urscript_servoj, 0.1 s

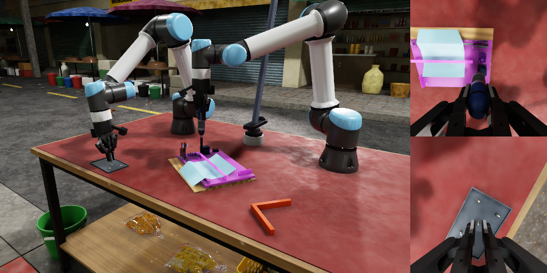R joints -9 22 110 128 84 -122, 614 -346 49, -5 12 -99, 93 38 0, 12. L joints 48 12 98 110 90 18, 339 -83 205, 0 1 -100, -50 -87 -1, 29. Camera 1262 600 482, -77 -55 -31, -58 81 0
servoj([-0.1583, 0.3876, 1.9167, 2.2381, 1.4604, -2.1223]) # right
rq_move(218) # right
servoj([0.8316, 0.2136, 1.7040, 1.9210, 1.5774, 0.3094]) # left
rq_move(168) # left

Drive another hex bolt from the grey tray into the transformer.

servoj([-0.1738, 0.3845, 1.9104, 2.2052, 1.4184, -2.1411]) # right
rq_move(209) # right
servoj([0.8314, 0.2158, 1.7091, 1.9275, 1.5769, 0.3088]) # left
rq_move(255) # left
